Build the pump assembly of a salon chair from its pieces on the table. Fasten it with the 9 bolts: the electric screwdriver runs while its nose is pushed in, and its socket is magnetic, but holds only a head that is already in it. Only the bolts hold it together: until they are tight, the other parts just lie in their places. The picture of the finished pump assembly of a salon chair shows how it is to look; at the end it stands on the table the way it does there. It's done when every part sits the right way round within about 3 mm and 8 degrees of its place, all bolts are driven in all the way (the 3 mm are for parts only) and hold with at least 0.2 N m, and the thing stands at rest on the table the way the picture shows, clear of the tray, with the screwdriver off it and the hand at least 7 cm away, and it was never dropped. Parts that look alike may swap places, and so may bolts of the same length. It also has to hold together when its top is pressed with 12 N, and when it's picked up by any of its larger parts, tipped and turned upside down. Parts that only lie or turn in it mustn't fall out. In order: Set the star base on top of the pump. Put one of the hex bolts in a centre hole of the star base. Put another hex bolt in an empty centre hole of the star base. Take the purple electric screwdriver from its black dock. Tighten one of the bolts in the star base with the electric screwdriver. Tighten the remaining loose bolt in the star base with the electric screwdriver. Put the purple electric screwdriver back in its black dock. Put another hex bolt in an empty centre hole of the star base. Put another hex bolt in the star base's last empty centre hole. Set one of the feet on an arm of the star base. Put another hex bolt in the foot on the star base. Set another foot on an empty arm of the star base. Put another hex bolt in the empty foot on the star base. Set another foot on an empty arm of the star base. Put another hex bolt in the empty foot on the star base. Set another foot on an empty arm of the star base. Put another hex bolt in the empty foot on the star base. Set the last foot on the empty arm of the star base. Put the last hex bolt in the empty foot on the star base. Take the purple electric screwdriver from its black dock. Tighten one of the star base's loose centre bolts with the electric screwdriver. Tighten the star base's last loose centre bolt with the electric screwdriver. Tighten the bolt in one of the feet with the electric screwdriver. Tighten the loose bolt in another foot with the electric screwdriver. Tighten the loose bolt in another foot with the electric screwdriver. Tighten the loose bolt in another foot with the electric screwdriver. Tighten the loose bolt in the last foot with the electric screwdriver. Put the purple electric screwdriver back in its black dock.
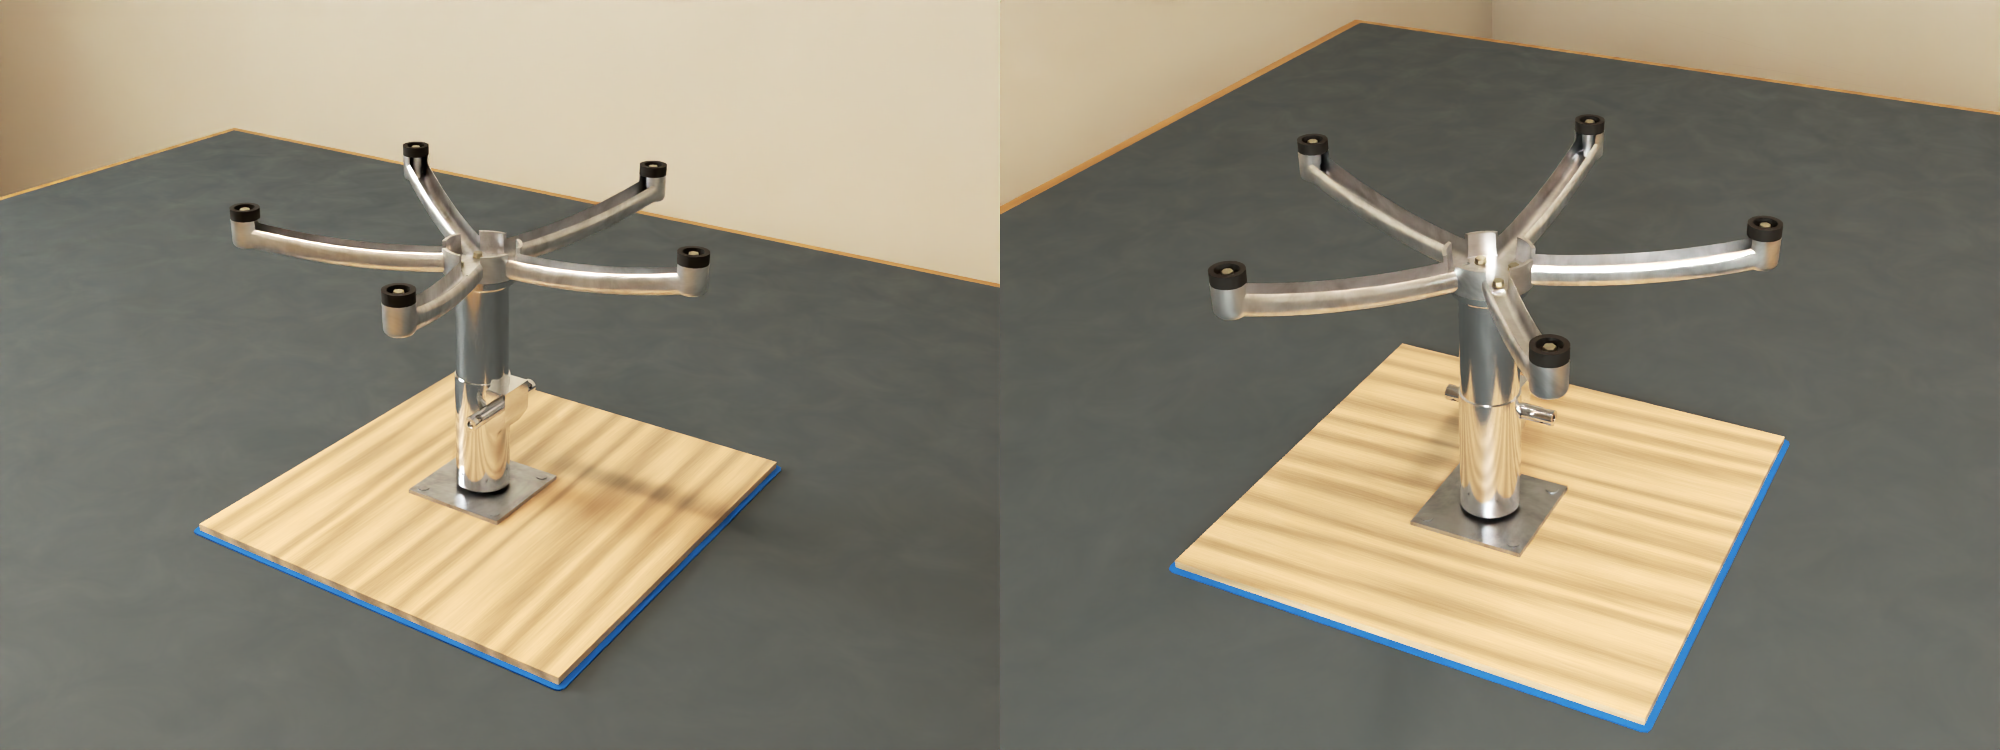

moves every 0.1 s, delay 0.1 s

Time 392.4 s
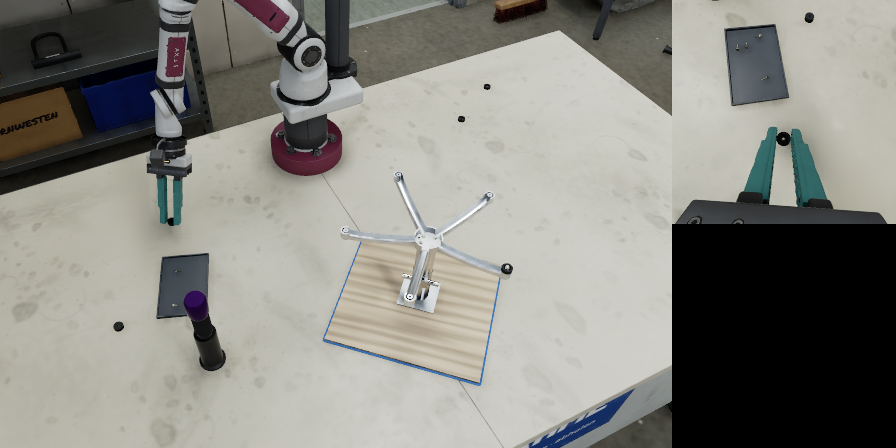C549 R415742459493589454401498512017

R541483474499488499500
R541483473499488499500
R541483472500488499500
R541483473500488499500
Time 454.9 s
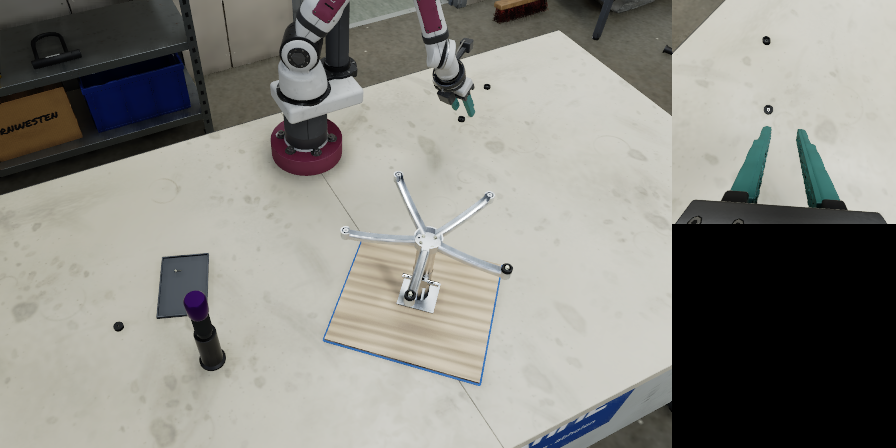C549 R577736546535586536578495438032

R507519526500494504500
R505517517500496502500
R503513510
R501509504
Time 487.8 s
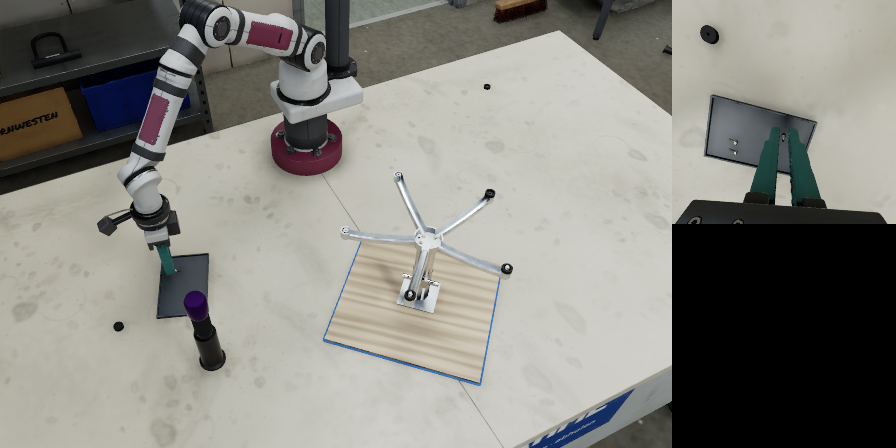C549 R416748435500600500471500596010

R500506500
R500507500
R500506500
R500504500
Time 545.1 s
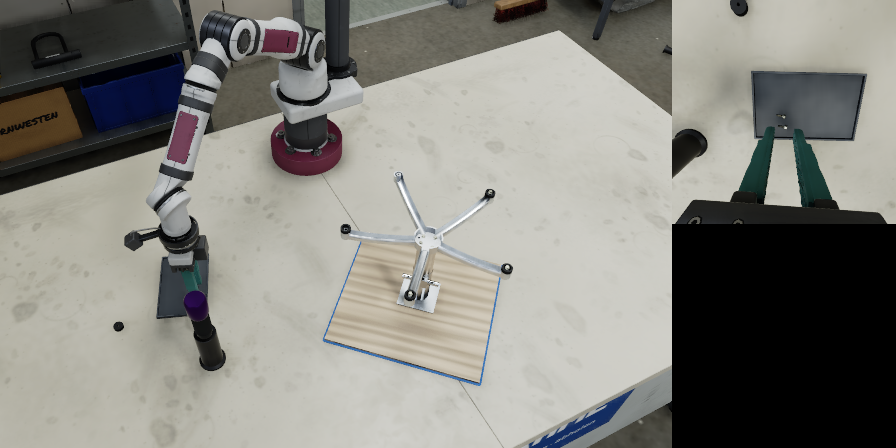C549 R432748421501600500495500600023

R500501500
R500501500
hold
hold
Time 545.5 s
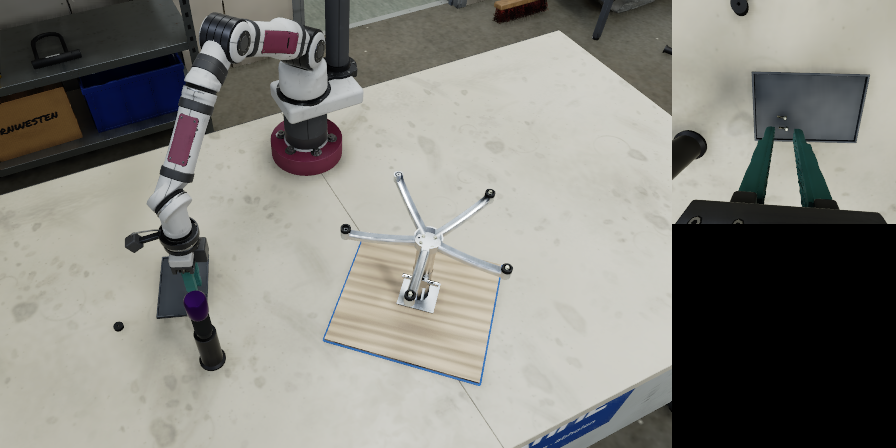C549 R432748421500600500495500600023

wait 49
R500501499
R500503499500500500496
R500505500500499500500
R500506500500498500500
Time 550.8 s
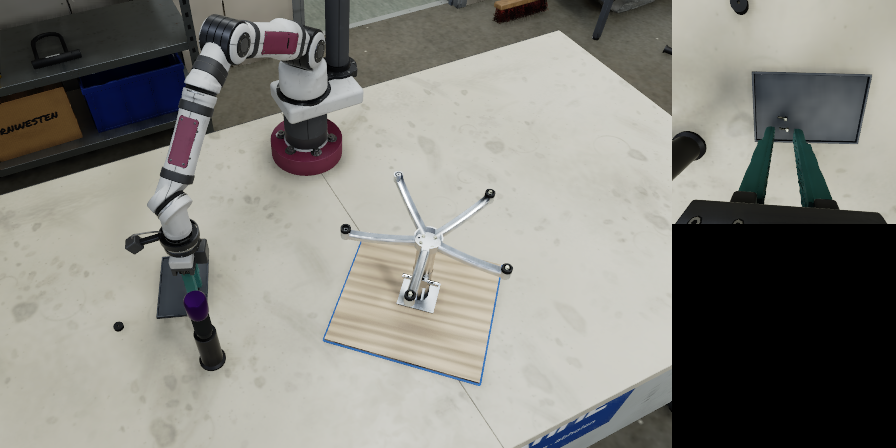C549 R432749421500600500495500600023

R500506500
R500506500499499500500
R500504500
R500502500
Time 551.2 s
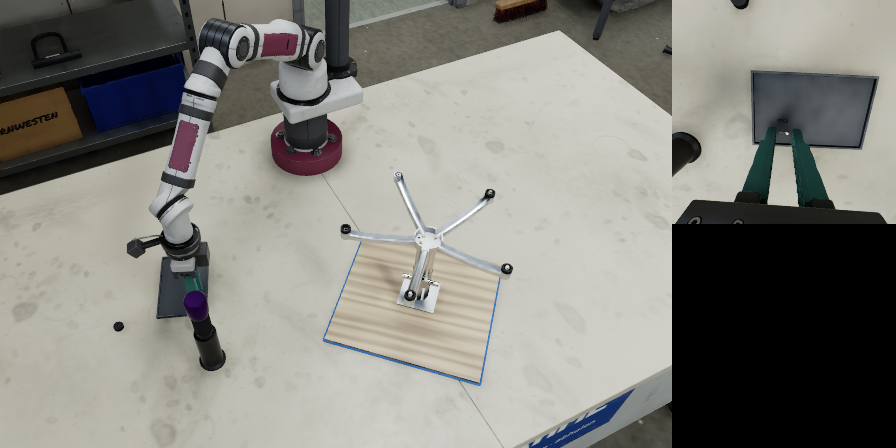C549 R432752421500600499492501600019

hold
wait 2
R500500500500500500490
hold
hold
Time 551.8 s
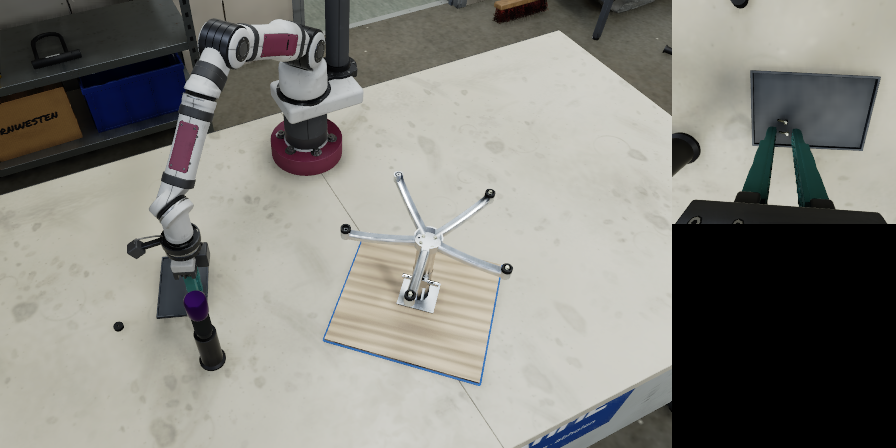C549 R432752421500600499492501600019

hold
hold
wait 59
R500499500
hold
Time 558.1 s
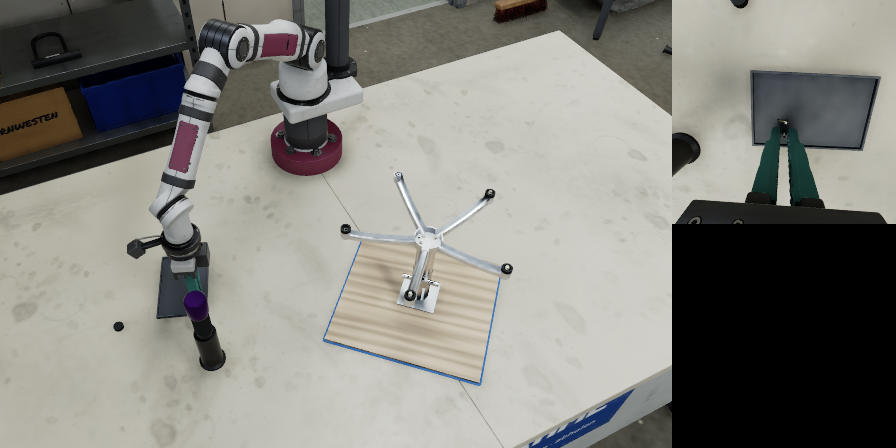C549 R432752421500600499492501600009

R500498500
R499497500
R498496500
R497496500
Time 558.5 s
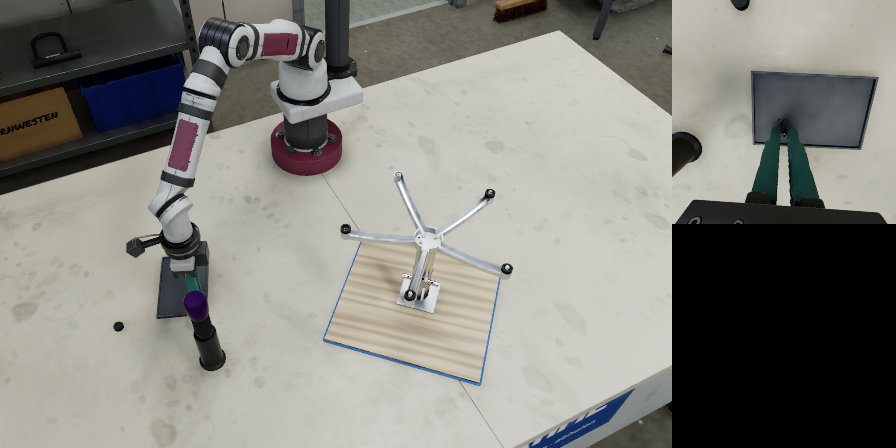C549 R432751421500600499492501600009

R496498500
R496499500
R497500500
hold
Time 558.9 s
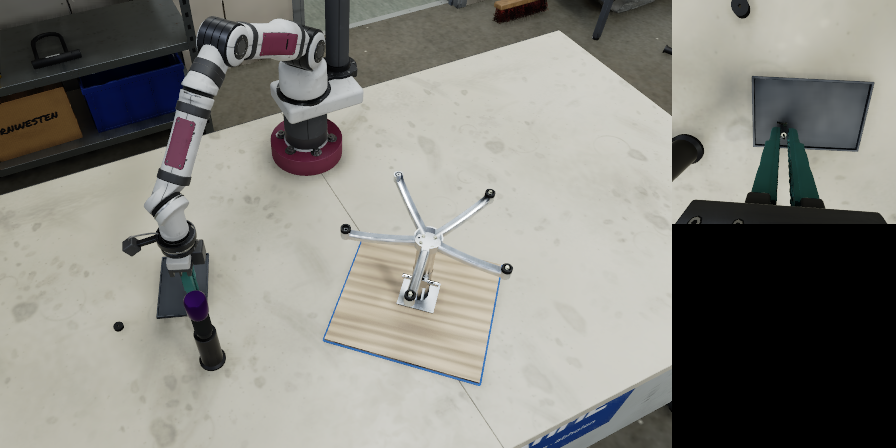C549 R430750421501600499492501600009

R499500499
hold
hold
R500501500500500500491
hold
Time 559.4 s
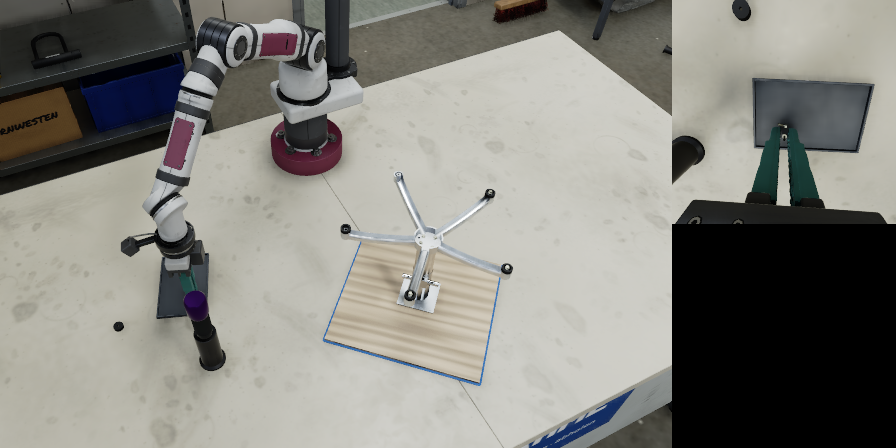C549 R430750420500600499492501600009

R500500500
hold
hold
hold
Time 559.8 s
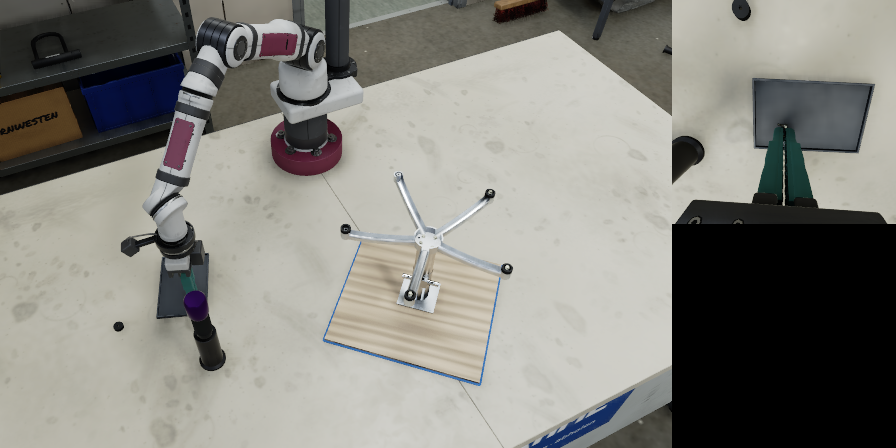C549 R430750420501600499492501600002

hold
hold
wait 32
R500498501
R500497501500500501500
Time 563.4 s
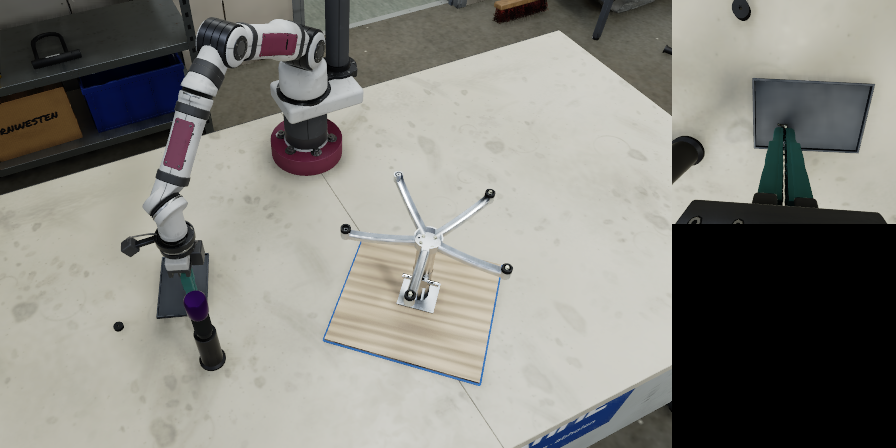C549 R430750420500600499492501600002

R499495501500500503500
R498493501500500506500
R497493502500501513500
R496495504499501519500
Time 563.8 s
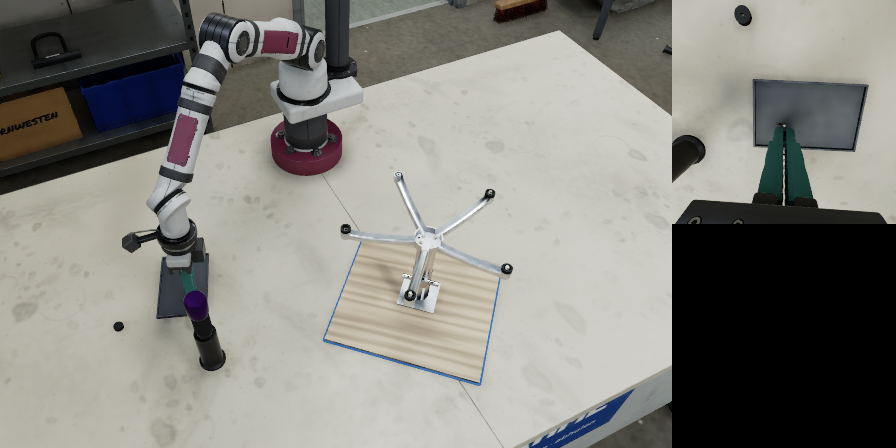C549 R429748421496600499492501600002

R495497505499501525500
R495499505499502529500
R495500505499502531500
R495499504499501532500
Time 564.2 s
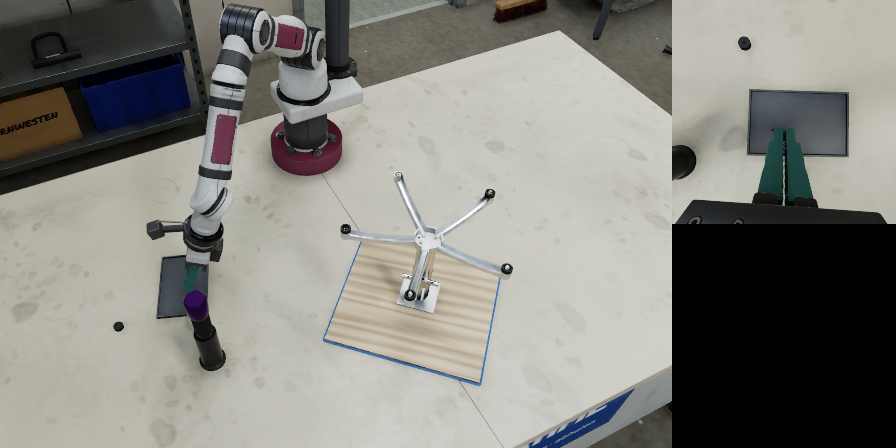C549 R428747423463593498495500600002

R495499504499501532500
R495498505499501532500
R496499505499501531500
R497500504499501528500
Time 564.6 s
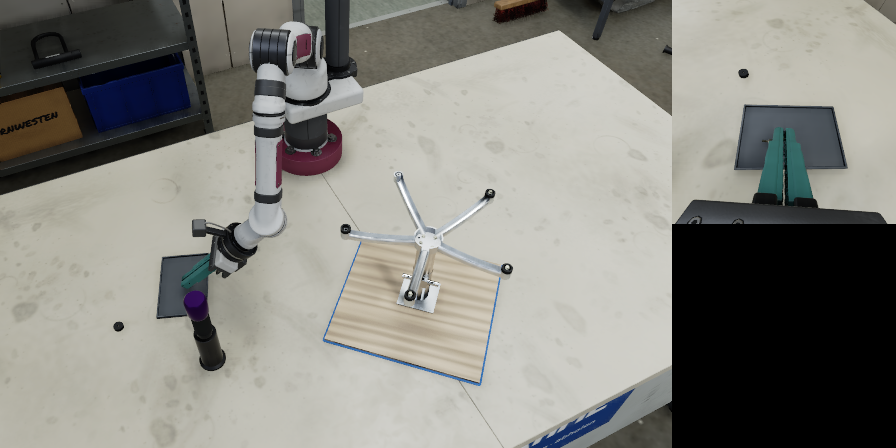C549 R426747425426568498497499600002

R499502503499501522500
R500504503499501515500
R500506502500501508500
R500506501
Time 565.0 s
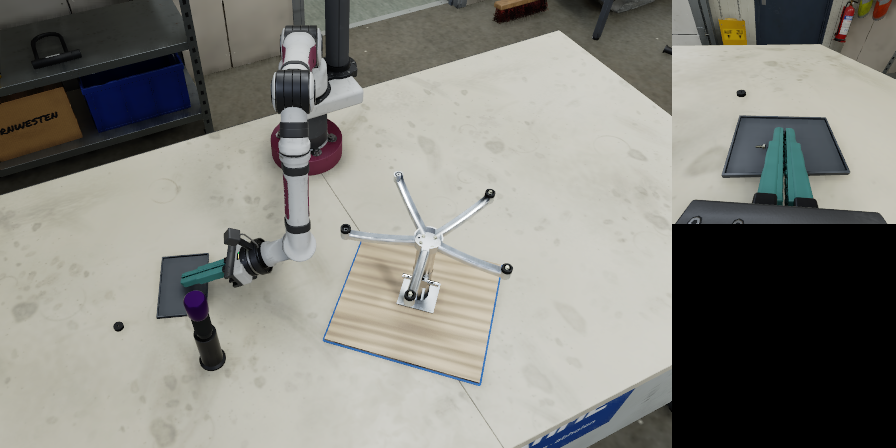C549 R425748427409541499499499600002

R499504501
R499502500
hold
R500501500
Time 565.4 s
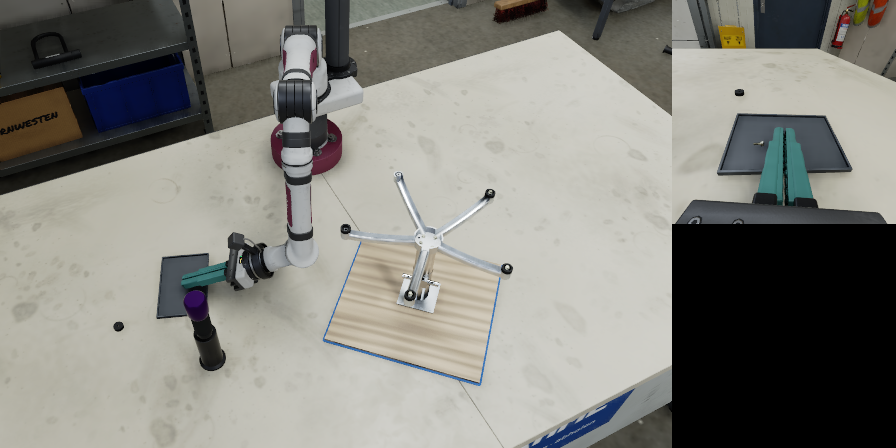C549 R425749427408538499499499600002

hold
hold
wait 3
R500501500500500500500
hold
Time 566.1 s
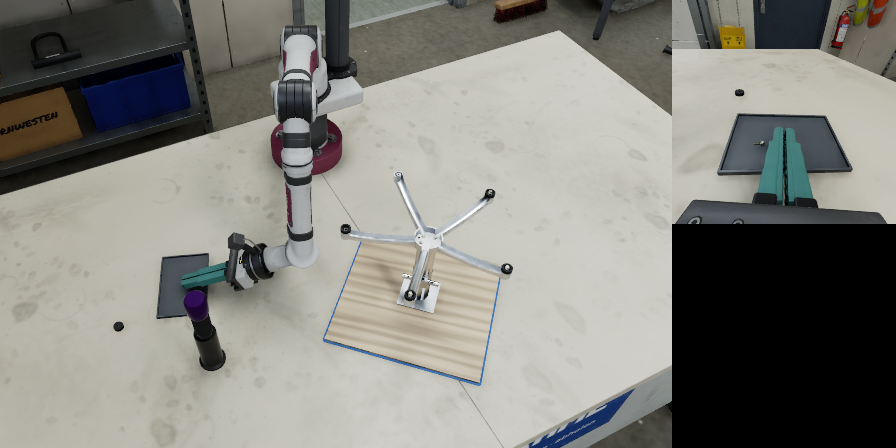C549 R425749427407538499499499600002

hold
hold
hold
hold
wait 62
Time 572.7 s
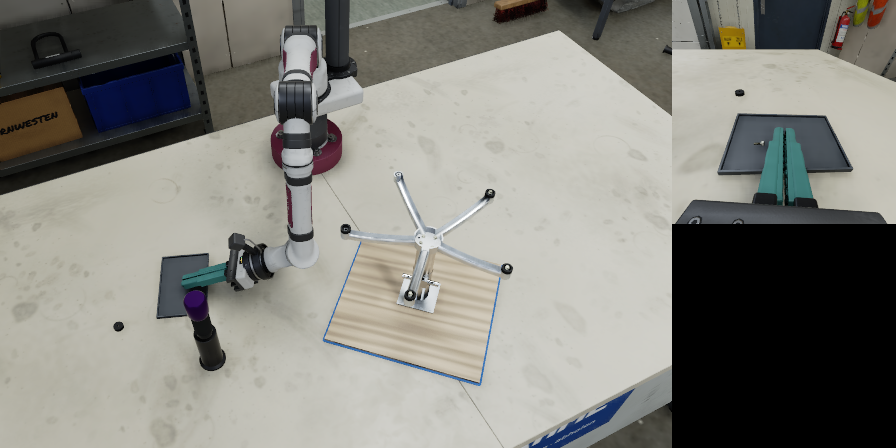C549 R425750427407538499499499600002

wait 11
R500500500500500500515
R500500500500500500509
hold
hold
hold
hold
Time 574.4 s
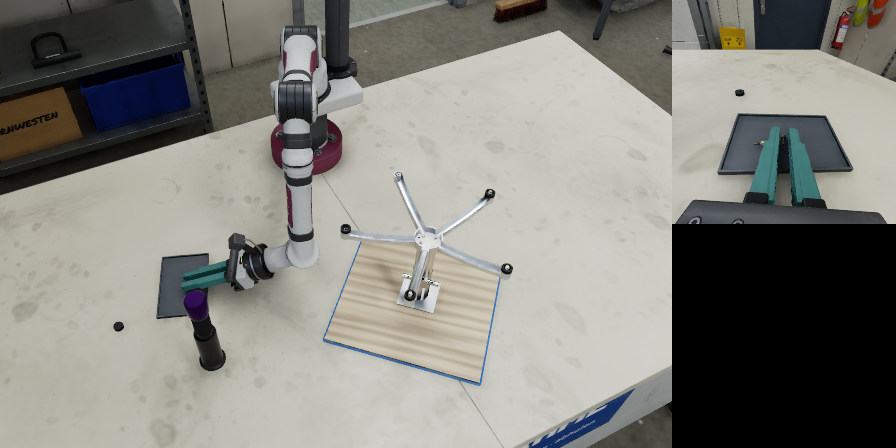C549 R425750427407538499499499600011

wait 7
R500498500
R500496500500500498500
R499494500501501494500
R498494500503502489500
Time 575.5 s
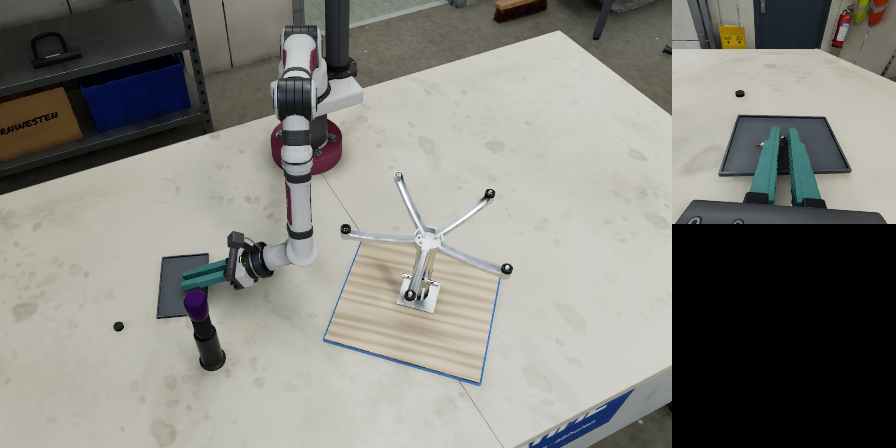C549 R425748427408540499499499600011

R497495500505504483500
R496497501505505477507
R496499501504504472500
R497499501503503469500
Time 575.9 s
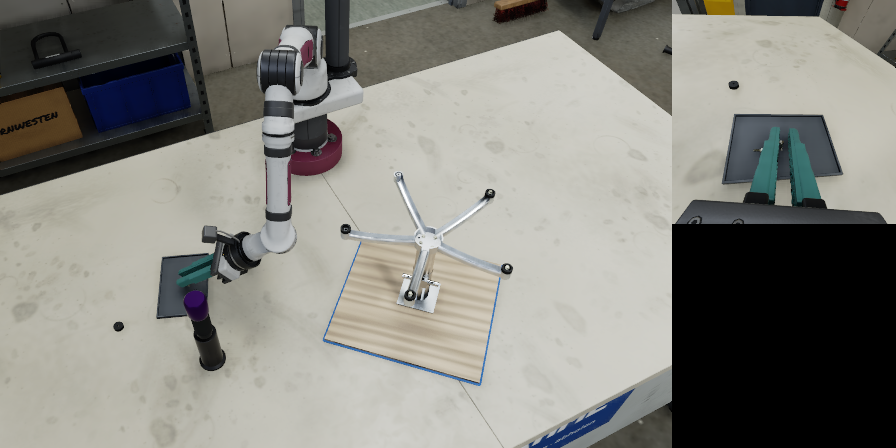C549 R424747427423563507503492600011

R497499500501502468500
R498498499499502467500
R498497499497501467500
R498497499495499469500
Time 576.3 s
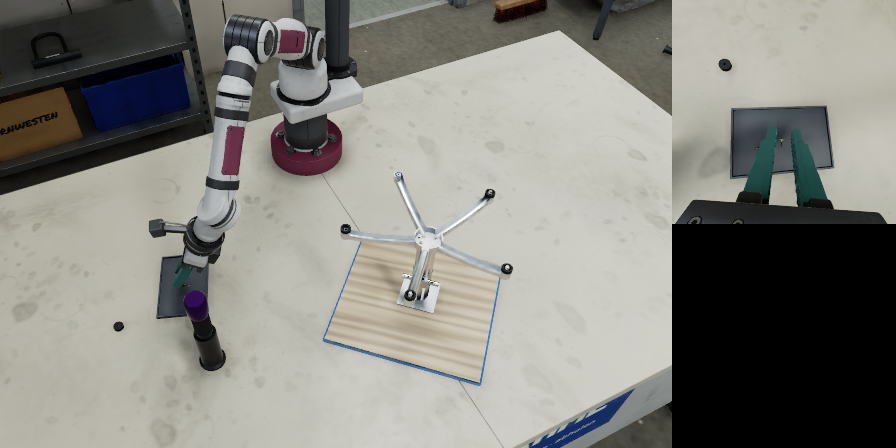C549 R422746427460591510502490600018

R499499499494499473500
R500502499495499478500
R501506500496499484500
R501508500497500491500
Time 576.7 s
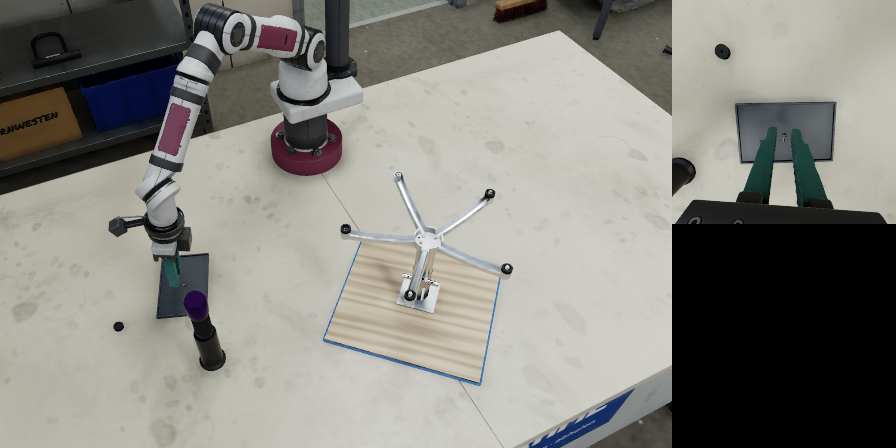C549 R421746426494600502498498600018

R500507500498500496500
R500505500
hold
R501501501
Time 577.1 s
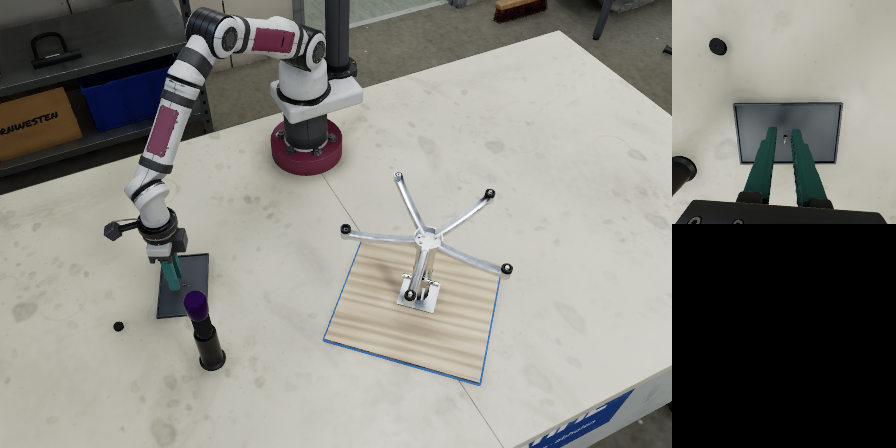C549 R421748426500600499498501600018

hold
hold
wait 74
R500501500500500500493
hold
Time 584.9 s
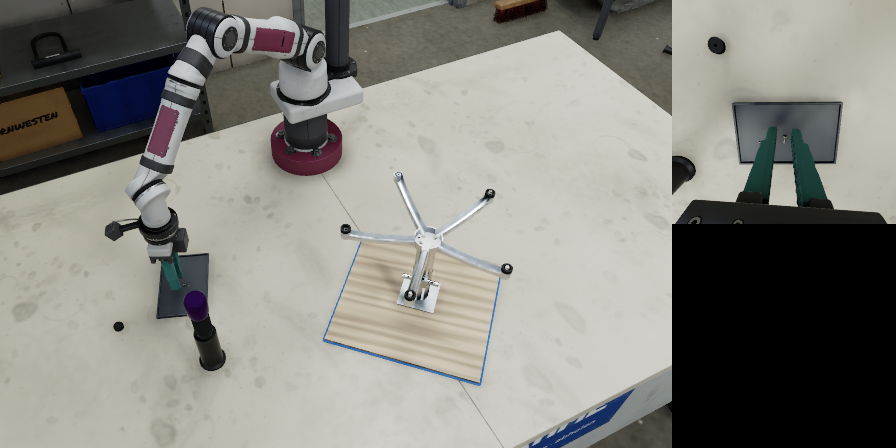C549 R422748426500600499498501600018

R500502500
R501505501
R501507501
R501506501
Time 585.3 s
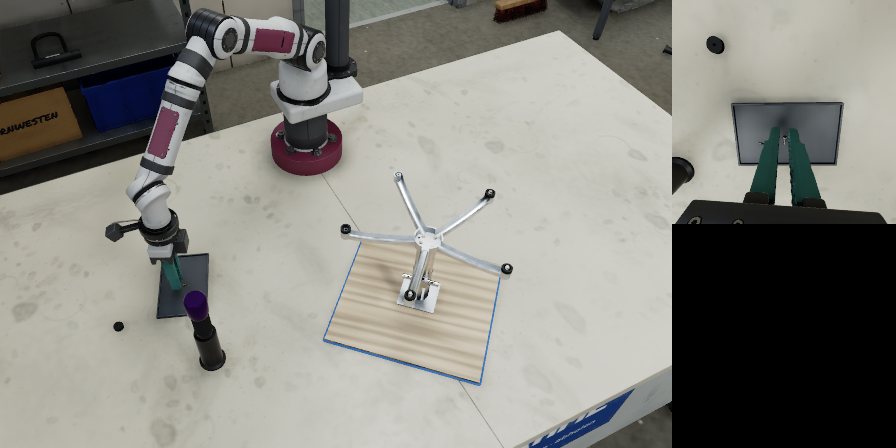C549 R422749427500600499498501600011

R501505501
R501504500
R500503500
R500501500
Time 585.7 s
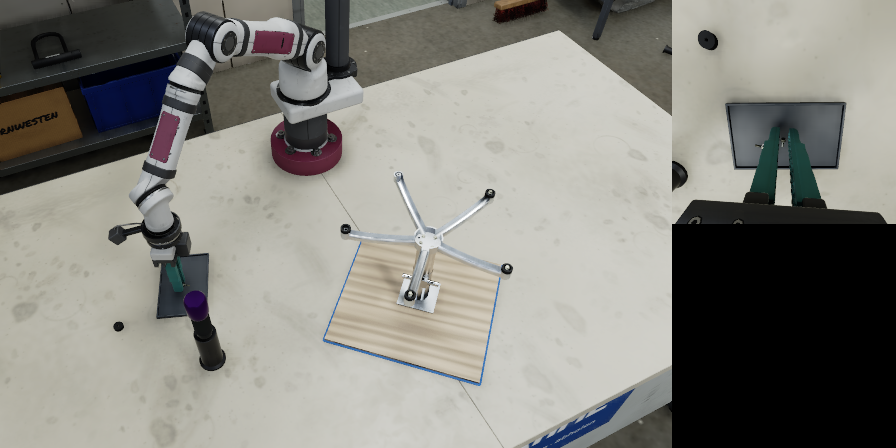C549 R422752427500600499498501600011

hold
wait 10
R500500500500500500489
hold
hold
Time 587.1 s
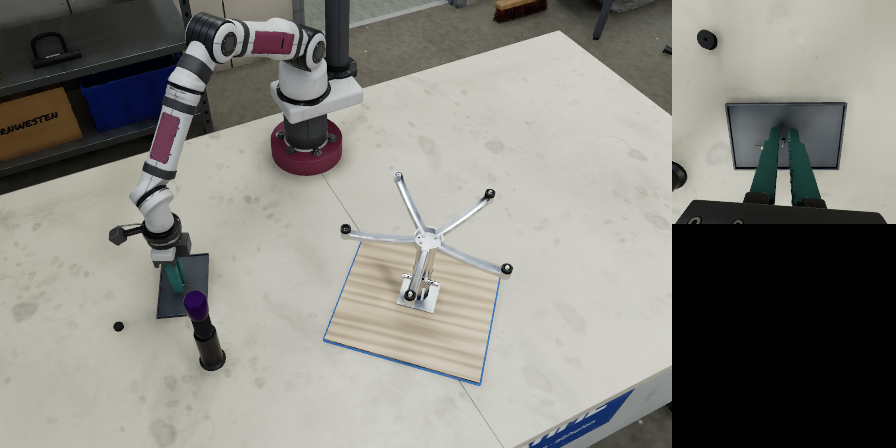C549 R422752427500600499498501600011

hold
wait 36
R500498500
R500496500
R502493500500502500500
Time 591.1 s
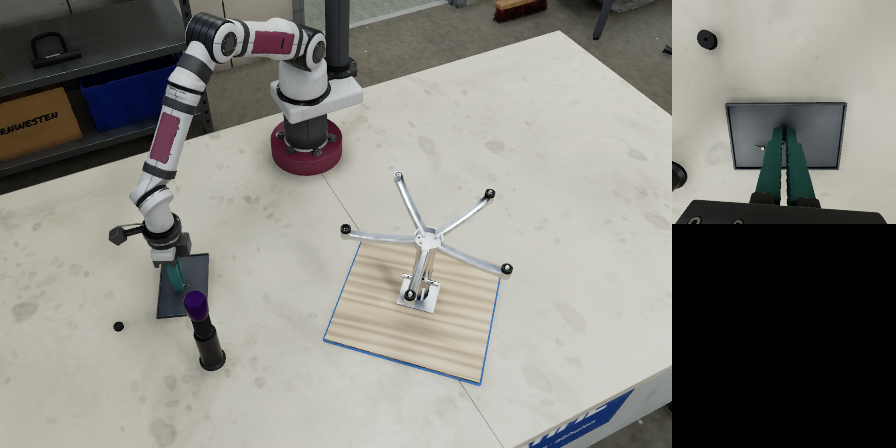C549 R422752427500600499498501600004

R505490501500505499500
R511489502501510496500
R518489503502516493500
R525490504502522491500
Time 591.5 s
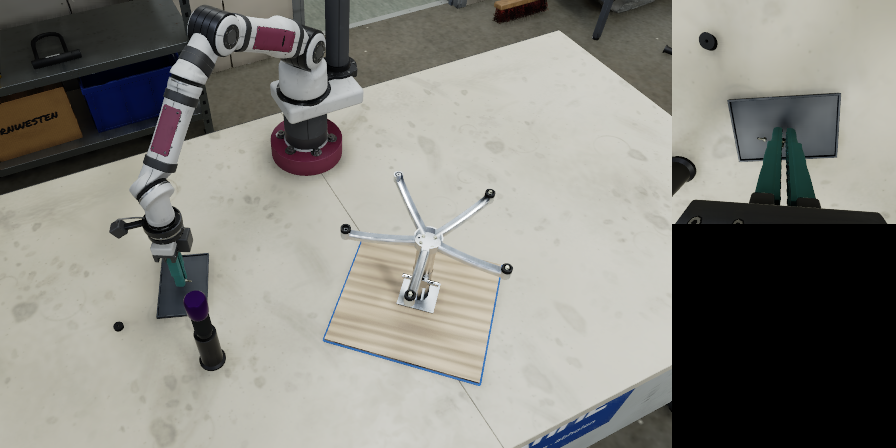C549 R424748427502600499506500600004

R530491505503527489500
R532491504504529488500
R533490503505530488500
R533489503506530487500
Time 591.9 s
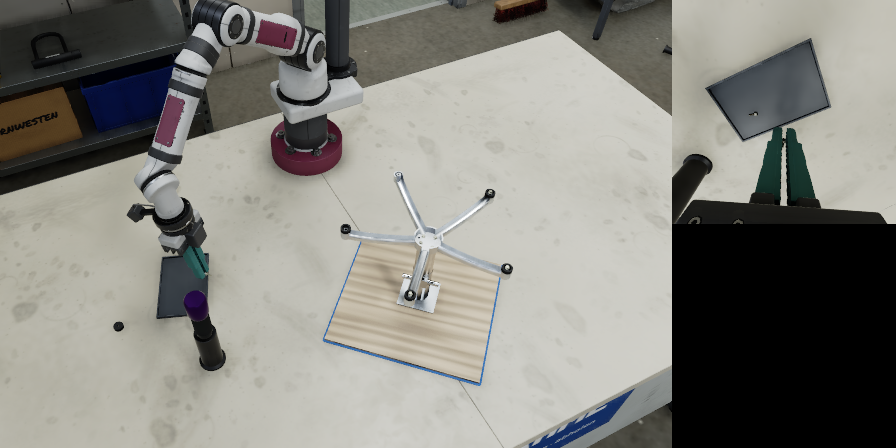C549 R436744429516599500541493591004

R532489502507530487500
R532488501508530487500
R532486500508529487500
R531484499509529486500
